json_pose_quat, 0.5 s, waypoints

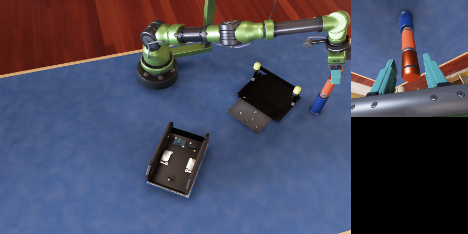R 342 553 212, 18 28 -94, -85 52 0, 51. Camera 962 -178 1086, -55 15 -82, 26 97 0
{"arm": {"position": [0.342, 0.553, 0.212], "rotation": [0.149, -0.481, 0.860, 0.082], "gripper": 0.051}}

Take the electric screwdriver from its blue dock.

{"arm": {"position": [0.345, 0.558, 0.176], "rotation": [0.150, -0.481, 0.860, 0.081]}}
